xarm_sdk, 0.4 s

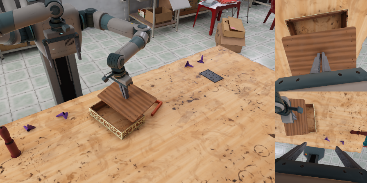R 514 -97 1133, 0 0 -100, 0 -100 0, 128. L 653 155 889, -5 21 -98, -98 -21 0, 7. Base. Camera 1503 -330 1684, -66 44 -62, 55 83 0
right.set_servo_cartesian([513.9, -96.7, 1132.5, 179.9, 0.2, -0.2])
right.set_gripper_position(850)
left.set_servo_cartesian([653.0, 155.1, 889.3, 179.8, 12.6, -78.0])
left.set_gripper_position(49)
base.move(0.0, 0.0, 0.0)

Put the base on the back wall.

right.set_servo_cartesian([513.2, -95.8, 1132.6, 179.9, 0.2, -0.2])
left.set_servo_cartesian([652.7, 146.8, 867.3, 179.9, 12.4, -77.8])
left.set_gripper_position(1)
